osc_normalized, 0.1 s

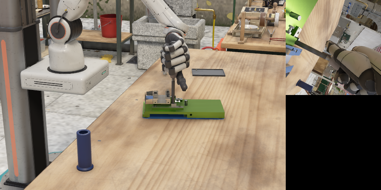R 542 -302 937, -47 -84 -25, 87 -48 -2, 0, tips 94 135 112, 31 54 98, 7 51 83, -16 51 79, -40 59 90. Base. Camera 955 -1794 1415, -28 90 -34, 96 29 0

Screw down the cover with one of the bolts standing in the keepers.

[0.002, 0.003, 0.008, 0.000, 0.000, 0.000, 1.00, 0.000, 0.000, 0.000, 0.000, 0.000, 0.000, 0.000, 0.000, 0.000, 0.000, 0.000, 0.000, 0.000, 0.000, 0.000, 0.000, 0.000, 0.000]
